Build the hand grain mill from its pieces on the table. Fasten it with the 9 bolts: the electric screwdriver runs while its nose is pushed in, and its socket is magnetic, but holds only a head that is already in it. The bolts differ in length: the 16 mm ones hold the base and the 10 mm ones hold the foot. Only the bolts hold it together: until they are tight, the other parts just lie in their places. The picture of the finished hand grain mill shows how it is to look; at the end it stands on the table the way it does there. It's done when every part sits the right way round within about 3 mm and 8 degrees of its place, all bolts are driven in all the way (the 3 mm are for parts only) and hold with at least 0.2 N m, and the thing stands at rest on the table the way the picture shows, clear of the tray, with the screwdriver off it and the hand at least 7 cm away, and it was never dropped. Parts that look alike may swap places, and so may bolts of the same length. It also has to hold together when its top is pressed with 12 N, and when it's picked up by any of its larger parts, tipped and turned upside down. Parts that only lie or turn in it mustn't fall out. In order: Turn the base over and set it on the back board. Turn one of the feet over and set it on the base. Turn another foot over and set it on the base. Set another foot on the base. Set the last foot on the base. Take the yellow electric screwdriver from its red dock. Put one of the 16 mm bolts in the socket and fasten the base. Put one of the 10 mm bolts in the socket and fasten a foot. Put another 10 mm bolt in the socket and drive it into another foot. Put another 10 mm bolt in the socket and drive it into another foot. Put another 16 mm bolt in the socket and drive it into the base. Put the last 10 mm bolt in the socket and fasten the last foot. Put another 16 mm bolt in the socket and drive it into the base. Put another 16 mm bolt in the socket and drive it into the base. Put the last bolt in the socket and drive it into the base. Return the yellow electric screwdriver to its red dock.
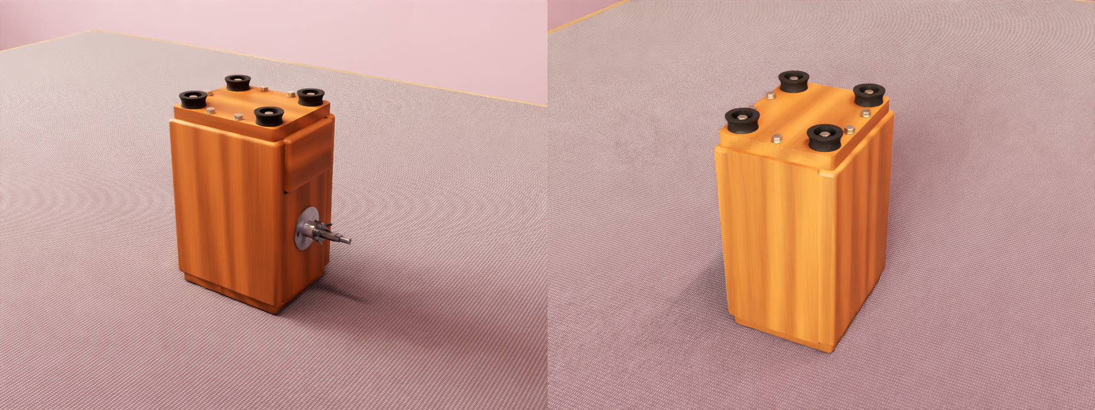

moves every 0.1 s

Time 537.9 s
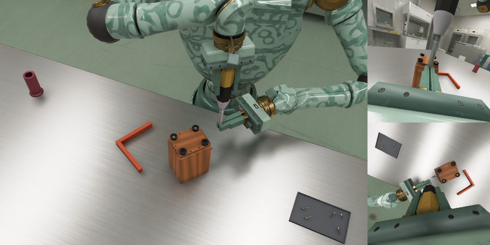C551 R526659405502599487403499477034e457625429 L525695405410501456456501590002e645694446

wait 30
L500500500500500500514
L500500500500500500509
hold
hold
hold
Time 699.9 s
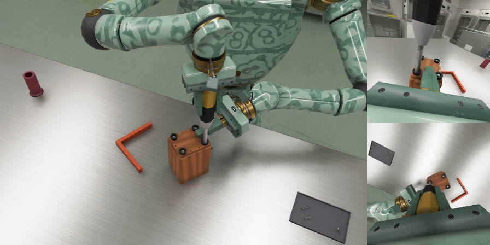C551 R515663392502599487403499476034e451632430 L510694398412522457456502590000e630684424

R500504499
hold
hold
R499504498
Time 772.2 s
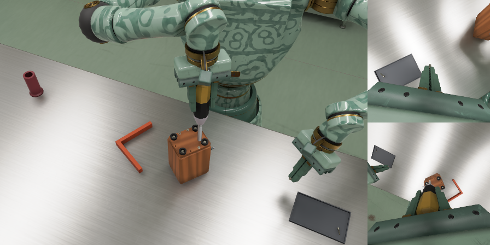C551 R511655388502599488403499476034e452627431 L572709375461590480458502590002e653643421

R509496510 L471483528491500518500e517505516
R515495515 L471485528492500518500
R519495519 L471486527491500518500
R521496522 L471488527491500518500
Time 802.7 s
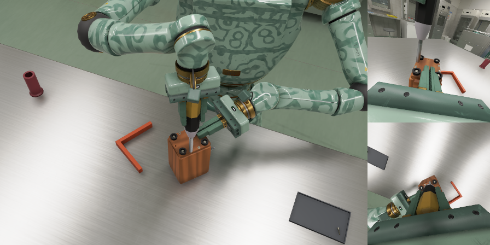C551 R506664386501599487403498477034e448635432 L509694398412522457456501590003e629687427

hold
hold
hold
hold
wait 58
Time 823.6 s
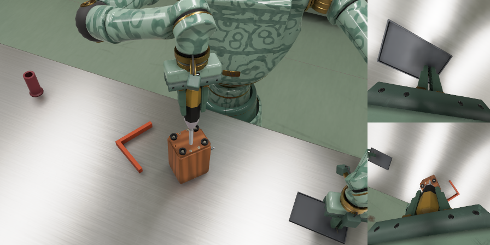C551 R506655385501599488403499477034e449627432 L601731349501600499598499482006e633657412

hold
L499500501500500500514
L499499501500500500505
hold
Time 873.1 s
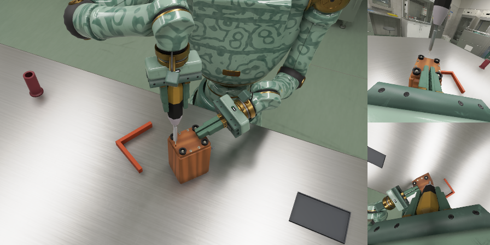C551 R496656389501599488403498477034e441629437 L510694398413523457456500590004e593715475

hold
hold
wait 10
R500501500
R499502502
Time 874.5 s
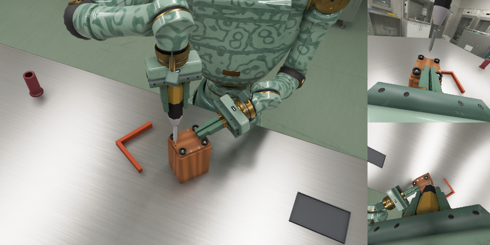C551 R496656389501599488403499477034e441629437 L510694398413523457456500590004e593715475

R499504502
R499506501
R500507500
R500505499
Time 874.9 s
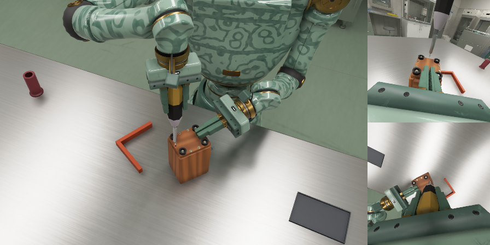C551 R496658390501599488403498477034e440631437 L510694398413523457456500590004e593715475

R500503499
R500503499
R500503499
R499502499
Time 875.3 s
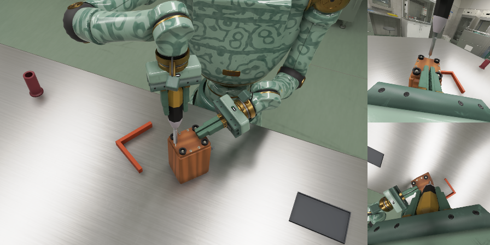C551 R496660390501599488403498477034e440632437 L510694398413523457456500590004e593715475

R499501499
hold
hold
hold
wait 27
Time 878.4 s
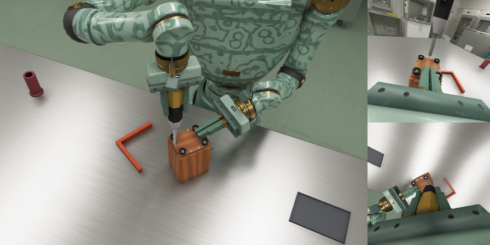C551 R496660390502599488403499477034e440632437 L510694398413523457456500590004e593715475

hold
R500500499
R500502499
R500504499
R499504499
R499504499
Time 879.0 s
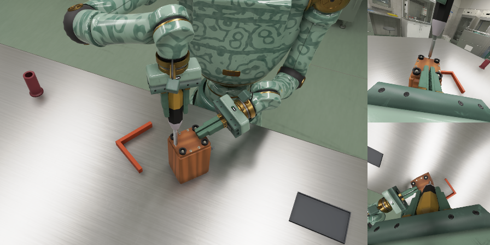C551 R496662390501599488403498477034e440633437 L510694398413523457456500590004e593715475

R499504499
R499504499e501507499
R499505499
R500505499
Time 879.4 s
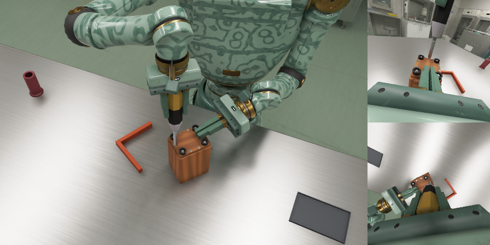C551 R496663390502599487403499477034e440635437 L510694398413523457456500590004e593715475

hold
R500504499
hold
R499504498
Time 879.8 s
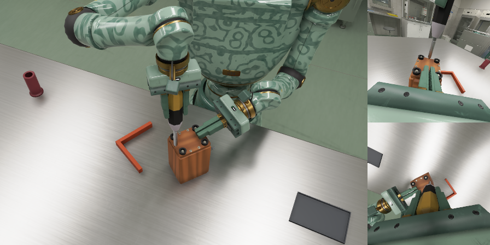C551 R496663390501599487403498477034e440635437 L510694398413523457456500590004e593715475

hold
R500504499
R500504499
hold
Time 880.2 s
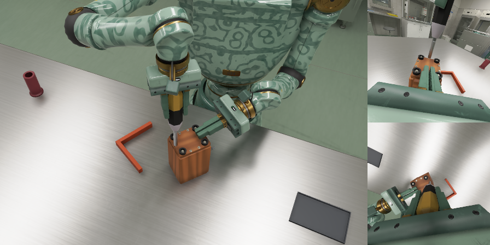C551 R496663390501599487403498477034e440636437 L510694398413523457456500590004e593715475

hold
hold
hold
R499504499
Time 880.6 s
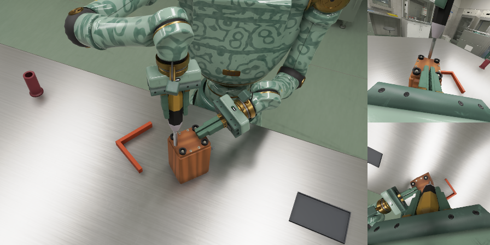C551 R496663390501599487403499477034e440636437 L510694398413523457456500590004e593715475

hold
R499504498
R500504498
hold
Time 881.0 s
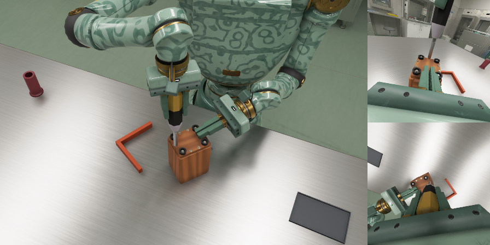C551 R496663390502599488403499477034e440636437 L510694398413523457456500590004e593715475

R500504499
hold
hold
R499504498
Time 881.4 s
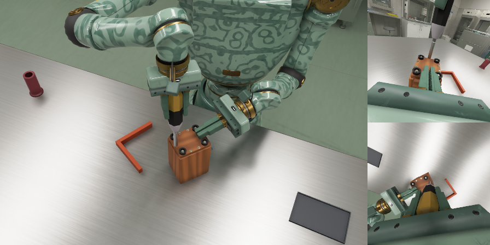C551 R496664390501599487403498477034e440636437 L510694398413523457456500590004e593715475

hold
hold
R500504499
hold
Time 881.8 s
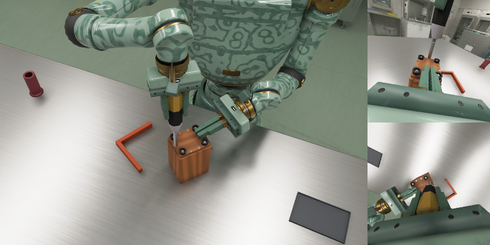C551 R496664390502599488403499477034e440636437 L510694398413523457456500590004e593715475

hold
hold
hold
hold
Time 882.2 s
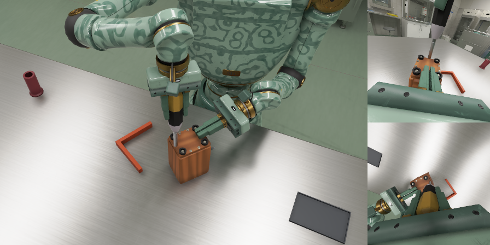C551 R496664390501599488403499477034e440636437 L510694398413523457456500590004e593715475

R500504499
hold
hold
R499504498
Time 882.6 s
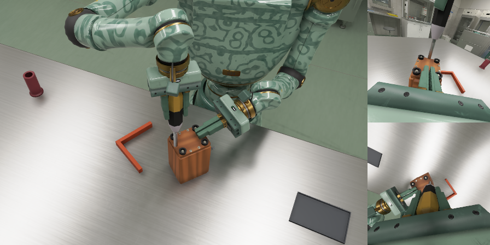C551 R496664390501599487403498477034e440636437 L510694398413523457456500590004e593715475

hold
hold
R500504499
hold
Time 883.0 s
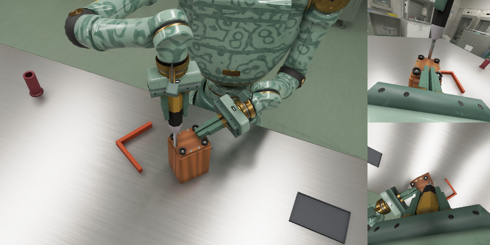C551 R496664390502599488403499477034e440636437 L510694398413523457456500590004e593715475

hold
R499504498
hold
hold
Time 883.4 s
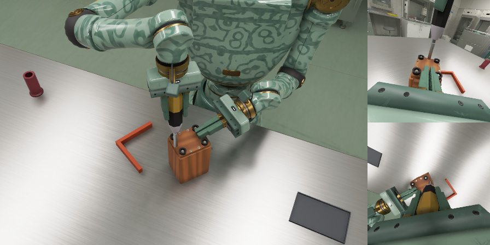C551 R496664390502599488403499477034e440637437 L510694398413523457456500590004e593715475

R500504499
hold
hold
hold
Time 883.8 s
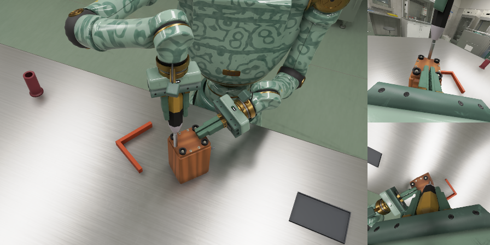C551 R496664390501599487403498477034e440637437 L510694398413523457456500590004e593715475

hold
hold
hold
hold
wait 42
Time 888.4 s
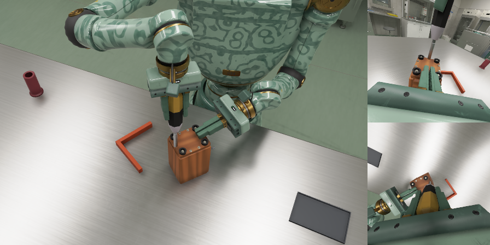C551 R496664390501599487403498477034e440637437 L510694398413523457456500590004e593715475

hold
hold
hold
hold
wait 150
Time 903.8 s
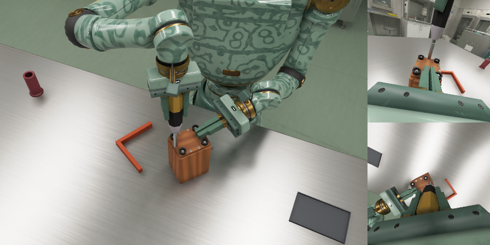C551 R496664390501599487403498477034e440637437 L510694398413523457456500590004e593715475

hold
hold
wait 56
R499503498
R499501498
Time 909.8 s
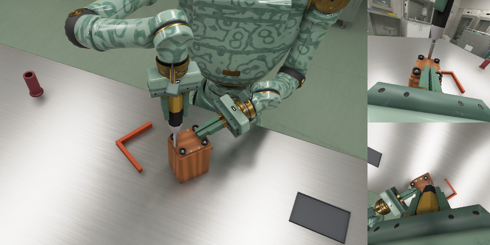C551 R496664390502599488403499477034e440637437 L510694398413523457456500590004e593715475

R500498498 L500516500
R500494499 L500515500
R499489499 L500513500
R499482500 L501510500
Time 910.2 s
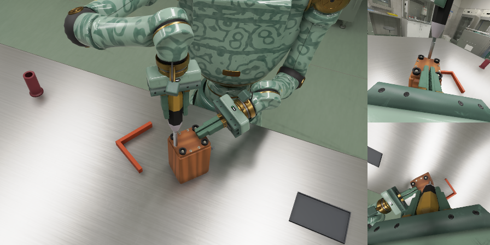C551 R496662390501599488403499477034e440634437 L509694398413523457456500590004e593715475

R495481503 L501506500
R488483507 L500501499
R478486514500501500500 L501494499501501497500
R469490520 L503486498
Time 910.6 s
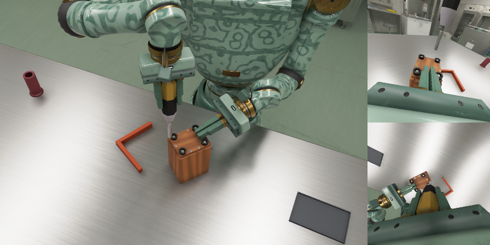C551 R491655393501599488403499477034e436629440 L510693398413527458456500590004e592715474

R462495526500502500500 L509481496500503499500e498497486
R457499530501503500500 L516481493500505500500e498496484
R455501532501503500500 L524483489500506500500e505497480
R455502531501502500500 L530488486500507500500
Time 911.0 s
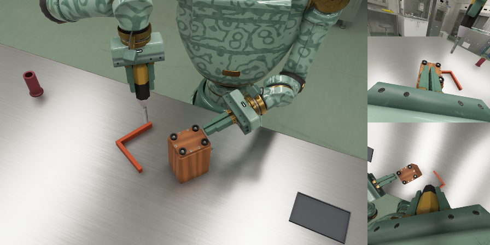C551 R474654404501599487402499481034e422629455 L516686395411527463461500592004e592714467

R455503531501502500500 L535491483500508500540e530495469
R455503532501503501500 L538494481500509500540
R454503532501503501500 L538496481500509500540e535491473
R453502532500503500500 L539498481500509500530
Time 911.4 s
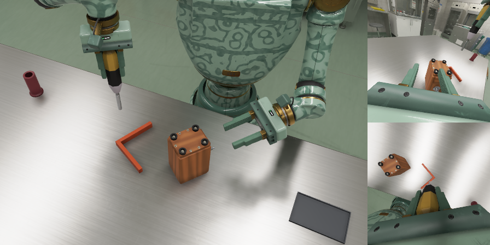C551 R455656417500599488401498484034e411631475 L531683387407528474473500596049e605711455

R453503532500503500500 L539499482500508500500
R453504531 L538500482500508500500e530487481
R453504531501502500500 L536500483500507500500
R454504531501503500500 L528500486500506500500
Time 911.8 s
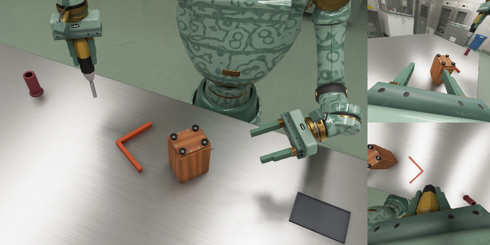C551 R436658430501599488401499487034e406634497 L546683379405528485484500599070e618706446

R454504531501503501500 L520500490500505500500
R454505531500503501500 L513500494
R454506531500503501500 L507500497500501500500
R454506532500503500500e507504538
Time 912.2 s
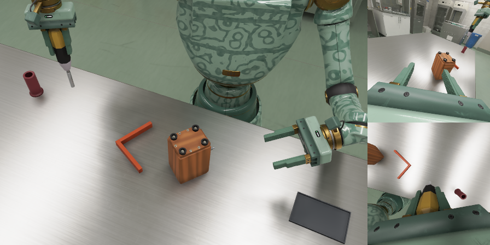C551 R417660443499599488400498491034e408635517 L552683376404527489489500599070e623703443

R454506532501503500500 L501500500
R455507532
R455508532500503501500
R454509532500503501500e508509521
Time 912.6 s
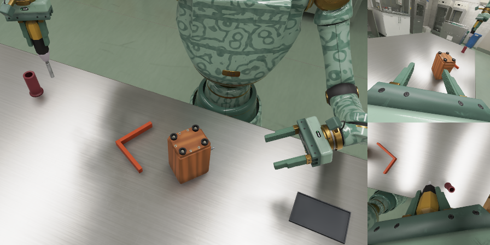C551 R398663457499599488400499495034e412637530 L552683376404528489489500599070e623703443

R455511530500503501500 Le496501501
R456513529500503500500e505511512
R460514527
R466516524500502501500
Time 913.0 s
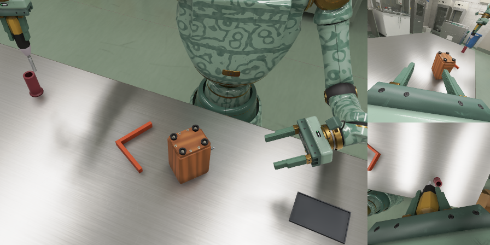C551 R380669469500599488400499498033e414641535 L552683376404528489489500599070e622703443

R475515516501502501500
R484511511
R492506506
hold
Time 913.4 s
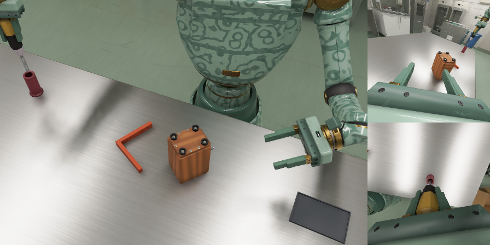C551 R373675475499599489400499500034e415643536 L552683376404528489489500599070e622703443

hold
hold
hold
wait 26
R500500501
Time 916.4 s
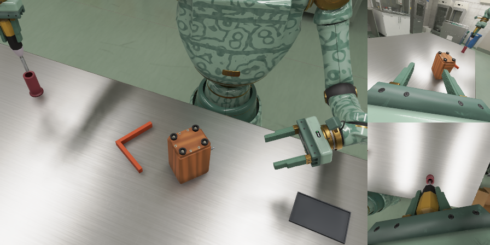C551 R373675475499599489400499500034e414643536 L552683376404528489489500599070e622703443

R500503501
R500509501e501507501
R500516501
R500522501
